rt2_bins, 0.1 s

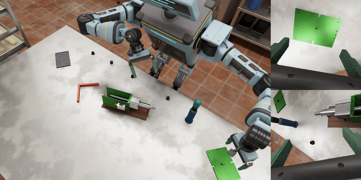R 381 38 224, 27 61 -74, 55 -73 -41, 110. L 463 612 149, 0 0 -100, -64 -77 0, 110. Base. Camera 996 430 1074, -47 -35 -81, -62 79 2

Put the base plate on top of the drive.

0 121 115 118 114 142 115 0 128 128 128 128 128 128 0 128 128 128
